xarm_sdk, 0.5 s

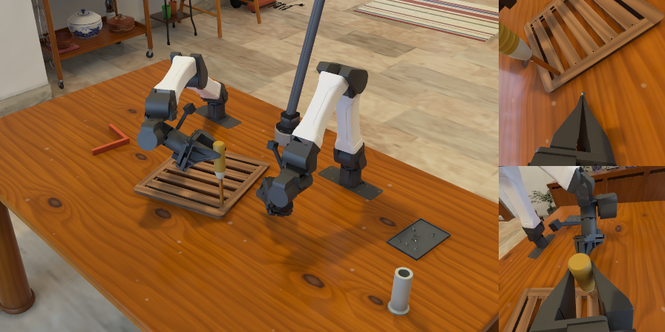R 414 124 185, -39 83 -40, 90 43 0, 31. L 351 210 61, 14 -64 -75, -85 31 -42, 1. Camera 1321 1198 1026, -58 -61 -54, -72 69 -2
right.set_servo_cartesian([413.7, 124.4, 185.4, 179.8, -66.5, 115.6])
right.set_gripper_position(353)
left.set_servo_cartesian([351.0, 210.1, 61.4, -150.7, -30.2, -125.9])
left.set_gripper_position(17)

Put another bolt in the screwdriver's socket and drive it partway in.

right.set_servo_cartesian([413.7, 124.4, 185.8, 179.7, -66.4, 115.7])
right.set_gripper_position(240)
left.set_servo_cartesian([325.3, 149.4, 71.5, -149.7, -37.5, -132.4])
left.set_gripper_position(0)
